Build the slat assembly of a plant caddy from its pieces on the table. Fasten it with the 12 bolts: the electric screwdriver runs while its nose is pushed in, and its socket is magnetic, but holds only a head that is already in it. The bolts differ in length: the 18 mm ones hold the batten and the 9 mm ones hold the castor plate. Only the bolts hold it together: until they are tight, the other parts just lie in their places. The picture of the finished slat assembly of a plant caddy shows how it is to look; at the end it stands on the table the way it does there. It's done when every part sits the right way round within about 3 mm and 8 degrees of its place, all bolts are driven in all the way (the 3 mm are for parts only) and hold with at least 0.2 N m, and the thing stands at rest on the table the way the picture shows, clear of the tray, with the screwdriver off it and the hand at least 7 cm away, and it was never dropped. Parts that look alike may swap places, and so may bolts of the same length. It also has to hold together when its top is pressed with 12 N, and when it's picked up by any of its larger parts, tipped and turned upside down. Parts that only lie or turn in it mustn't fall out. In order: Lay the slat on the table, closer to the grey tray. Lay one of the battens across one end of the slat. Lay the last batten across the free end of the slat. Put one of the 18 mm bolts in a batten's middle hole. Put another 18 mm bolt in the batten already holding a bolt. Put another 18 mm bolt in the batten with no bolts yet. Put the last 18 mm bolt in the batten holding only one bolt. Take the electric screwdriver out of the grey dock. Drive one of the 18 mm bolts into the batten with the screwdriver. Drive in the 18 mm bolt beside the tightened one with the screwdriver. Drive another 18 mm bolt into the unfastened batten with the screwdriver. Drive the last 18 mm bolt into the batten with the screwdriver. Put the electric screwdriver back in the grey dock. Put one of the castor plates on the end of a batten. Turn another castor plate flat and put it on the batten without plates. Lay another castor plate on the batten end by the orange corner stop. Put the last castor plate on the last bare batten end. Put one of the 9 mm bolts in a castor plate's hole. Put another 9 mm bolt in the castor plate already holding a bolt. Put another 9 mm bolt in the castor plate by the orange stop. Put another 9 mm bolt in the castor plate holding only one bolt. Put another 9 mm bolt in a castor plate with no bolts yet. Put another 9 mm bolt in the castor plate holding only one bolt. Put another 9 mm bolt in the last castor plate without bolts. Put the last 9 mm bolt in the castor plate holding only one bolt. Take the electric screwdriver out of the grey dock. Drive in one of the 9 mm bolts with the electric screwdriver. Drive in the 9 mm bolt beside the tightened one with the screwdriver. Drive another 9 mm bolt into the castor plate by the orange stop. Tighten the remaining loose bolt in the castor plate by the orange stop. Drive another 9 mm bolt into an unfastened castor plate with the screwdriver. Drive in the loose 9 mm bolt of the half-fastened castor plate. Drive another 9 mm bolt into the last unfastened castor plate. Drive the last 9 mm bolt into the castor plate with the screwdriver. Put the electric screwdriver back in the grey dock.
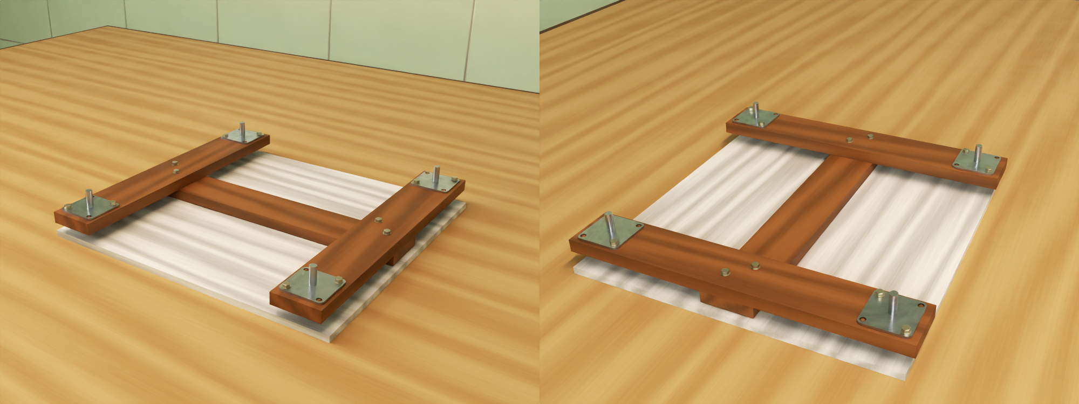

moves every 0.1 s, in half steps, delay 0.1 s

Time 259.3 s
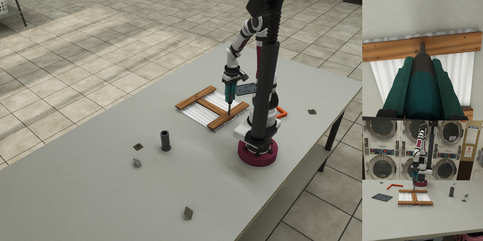C539 R550716552500600500414500448027

hold
hold
R500508500
hold
hold
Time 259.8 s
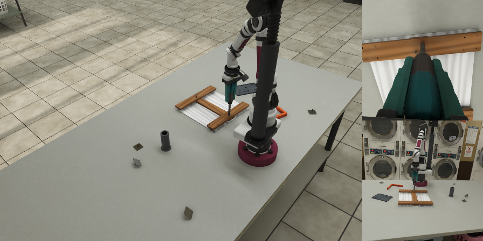C539 R550716552500600501414500448027

hold
hold
hold
hold
hold
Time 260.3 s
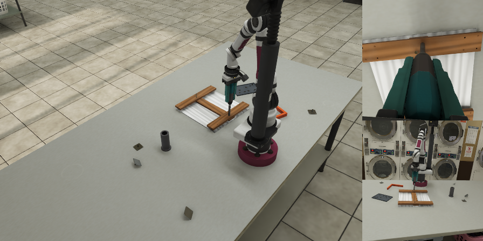C539 R550716552500600501414500448027

R502506501
hold
R501506498
hold
hold
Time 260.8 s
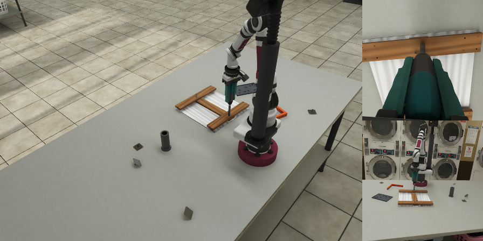C539 R550716552499600501415500448027

hold
hold
hold
hold
hold
